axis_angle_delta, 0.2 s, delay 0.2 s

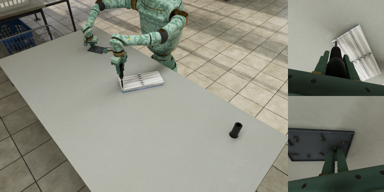R 516 -380 18, -25 -24 -94, 69 -72 0, 8. L 678 244 178, 0 0 -100, -95 -30 0, 34. Base. Camera 1275 1115 965, -48 -53 -70, -73 68 -1

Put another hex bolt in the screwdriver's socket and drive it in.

right position: 0.0 -0.1 -0.1; rotation: -0.23 -0.85 0.47 0.1; gripper: 0.9
left position: 0.0 0.0 -0.1; rotation: -0.38 -0.93 -0.01 0.1; gripper: 2.4
base: 0.0 0.0 0.0
